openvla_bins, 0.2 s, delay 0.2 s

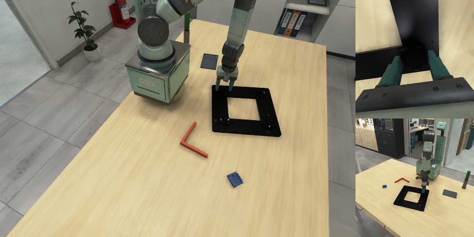R 240 -162 1004, 1 61 79, -100 -7 6, 56. Camera 743, -1 -61 -79

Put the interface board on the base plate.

128 138 102 128 149 155 179
